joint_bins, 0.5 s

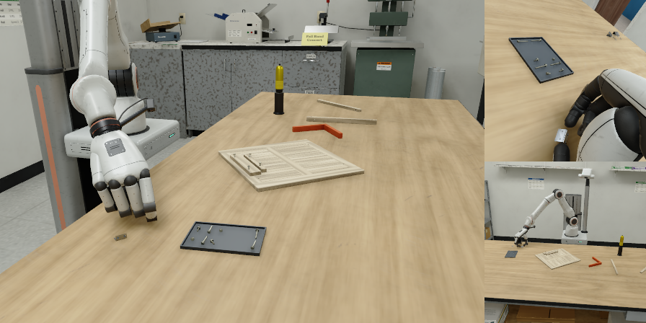R joints 63 25 112 64 22 -77, 431 -501 758, 17 11 -98, 64 -76 3, 15, tips 24 41 155, 24 93 157, 9 62 106, -14 57 94, -30 55 85. Torso joints 380. Base. Camera 857 -1194 1167, -28 90 -34, 96 29 -1

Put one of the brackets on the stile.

128 128 127 127 128 129 13 128 132 128 129 122 128 128 128 128 128 128 128 128 128 128 128 128 128 128
